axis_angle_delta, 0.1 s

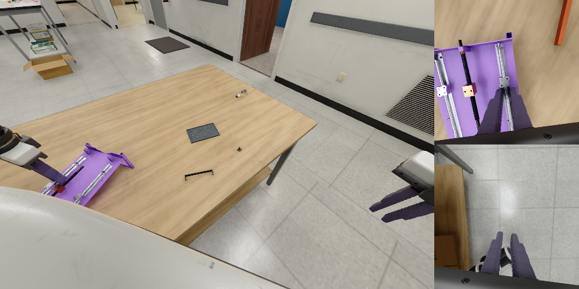R 380 -329 149, 0 0 -100, -67 -74 0, 17. L 203 600 90, 0 1 -100, -2 100 1, 17. Base. Head 18 50. Camera 143 24 541, 61 20 -76, 32 -95 0

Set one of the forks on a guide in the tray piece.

left position: 0.0 0.0 0.5; rotation: -0.74 0.67 -0.05 0.2
base: 0.0 0.0 0.0
